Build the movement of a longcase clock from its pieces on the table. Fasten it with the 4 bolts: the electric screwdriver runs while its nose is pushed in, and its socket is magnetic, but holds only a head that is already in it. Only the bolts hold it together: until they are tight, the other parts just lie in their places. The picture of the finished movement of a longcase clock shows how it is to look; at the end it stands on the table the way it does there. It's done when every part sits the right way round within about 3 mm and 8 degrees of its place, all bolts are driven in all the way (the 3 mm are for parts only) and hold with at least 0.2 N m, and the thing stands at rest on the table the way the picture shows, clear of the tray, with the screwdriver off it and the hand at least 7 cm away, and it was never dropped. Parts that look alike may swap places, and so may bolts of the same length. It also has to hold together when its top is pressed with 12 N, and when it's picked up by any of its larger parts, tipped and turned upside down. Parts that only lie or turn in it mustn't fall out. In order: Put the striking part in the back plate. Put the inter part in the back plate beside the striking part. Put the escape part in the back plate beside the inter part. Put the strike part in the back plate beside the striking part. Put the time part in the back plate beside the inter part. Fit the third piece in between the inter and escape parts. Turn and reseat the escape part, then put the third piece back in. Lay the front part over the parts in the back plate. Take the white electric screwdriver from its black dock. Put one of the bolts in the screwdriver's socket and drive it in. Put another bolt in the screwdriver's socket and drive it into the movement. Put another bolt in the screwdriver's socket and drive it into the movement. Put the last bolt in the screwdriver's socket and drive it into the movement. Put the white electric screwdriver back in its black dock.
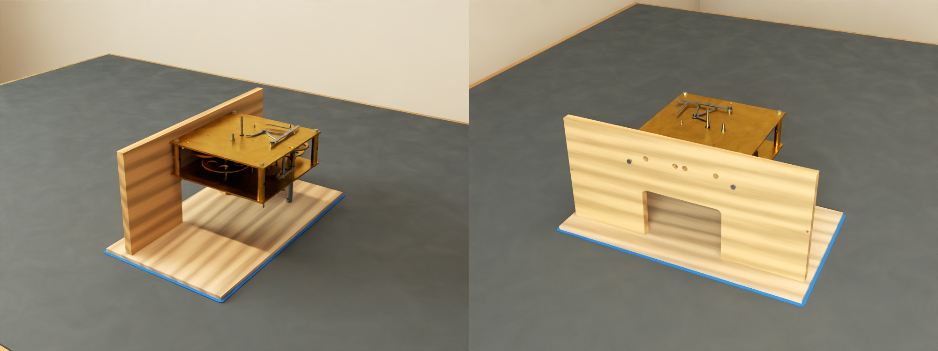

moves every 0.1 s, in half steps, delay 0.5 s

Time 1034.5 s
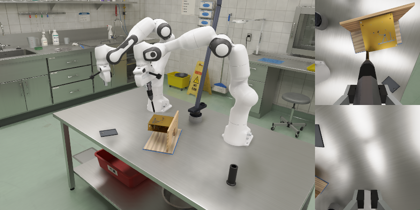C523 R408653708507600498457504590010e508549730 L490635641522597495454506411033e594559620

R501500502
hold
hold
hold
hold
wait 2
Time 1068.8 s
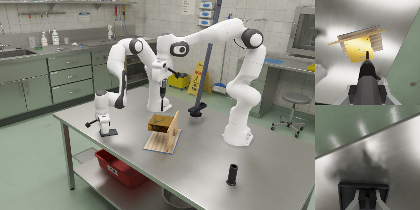C523 R413712630496600501458498591006e453579700 L511617606499600501453500412033e630548622

R523508508
R511514503
R502512499
hold
R500500500
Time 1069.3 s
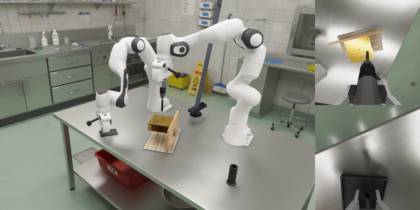C523 R416710631496600501458498591006e456576700 L511617606499600501453500412033e630548622

hold
R498500501500500500514
R498500501500500500505
hold
hold
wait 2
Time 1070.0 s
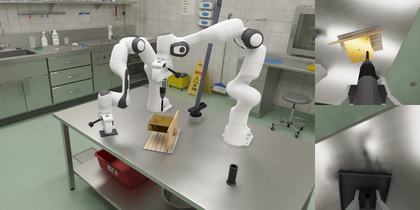C523 R418712631496600501458498591006e456577699 L511617606499600501453500412033e630548622

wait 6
R502496499
R502482499
R502470499
R500462500
R500462500
R497462499
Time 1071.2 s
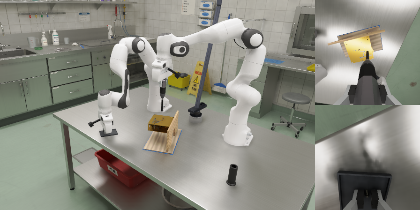C523 R418712631496600501458498591011e456577699 L511617606499600501453500412033e630548622

R498472501
R501486502
hold
hold
hold
